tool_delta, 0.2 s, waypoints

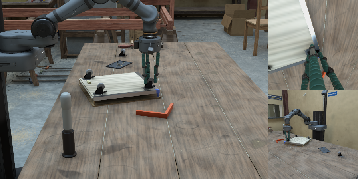R 68 570 1783, 1 100 1, 73 -1 68, 37. Base. Camera 649, 0 33 94, 100 1 0

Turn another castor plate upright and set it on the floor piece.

R500500500500500500512 B500500500
